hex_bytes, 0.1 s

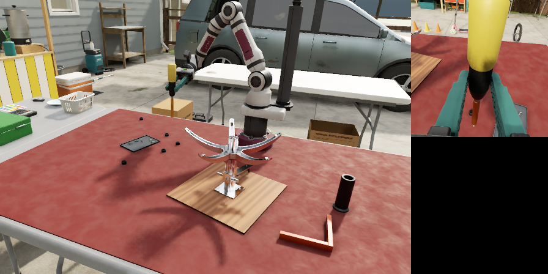R -128 306 1189, -38 32 -87, -92 -1 40, 29. Camera 557, 1 40 92, 100 -3 0

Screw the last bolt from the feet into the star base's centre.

87D72B88F8DA80D7BEFFF
